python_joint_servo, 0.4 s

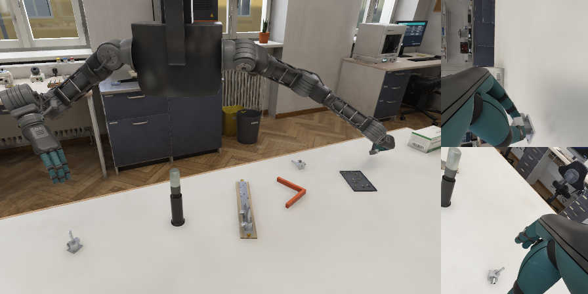R joints -2 52 10 122 -106 80 157, 441 -330 233, 0 0 -100, 70 72 0, 96, tips 15 -12 123, 21 106 124, 4 106 125, -13 107 122. L joints -45 58 34 57 17 -66 45, 1 914 64, -72 7 -69, -10 -100 0, 3, tips 16 -34 124, 17 -58 125, 7 -45 63, -11 -43 55. Torso joints 380. Base. Camera 1163 126 685, -89 3 -46, 3 100 1
right.servo_j([-0.035, 0.912, 0.173, 2.125, -1.846, 1.397, 2.737])
right.gripper.move(0.096)
right.move_thumb(0.015, -0.012, 0.123)
right.move_index(0.021, 0.106, 0.124)
right.move_middle(0.004, 0.106, 0.125)
right.move_ring(-0.013, 0.107, 0.122)
left.servo_j([-0.791, 1.008, 0.588, 0.997, 0.291, -1.150, 0.786])
left.gripper.move(0.003)
left.move_thumb(0.016, -0.034, 0.124)
left.move_index(0.017, -0.058, 0.125)
left.move_middle(0.007, -0.045, 0.063)
left.move_ring(-0.011, -0.043, 0.055)
torso.move(0.380)
base.move(0.000, 0.000, 0.000)

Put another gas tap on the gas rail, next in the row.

right.servo_j([-0.040, 0.911, 0.177, 2.127, -1.846, 1.397, 2.736])
left.servo_j([-0.795, 1.006, 0.590, 0.999, 0.290, -1.150, 0.787])
left.gripper.move(0.000)
left.move_thumb(0.017, -0.050, 0.118)
left.move_index(0.018, -0.043, 0.119)
left.move_ring(-0.010, -0.043, 0.056)
base.move(-0.064, -0.027, -0.169)
